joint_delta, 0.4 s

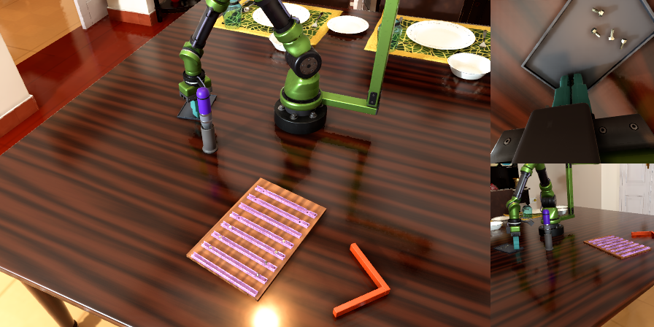R joints 50 26 -24 126 7 33 24, 104 -323 16, -3 -5 -100, -89 46 0, 7. Camera 1064 321 819, -66 -33 -68, -41 91 -4

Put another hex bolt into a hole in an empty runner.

R509504503498504499492497
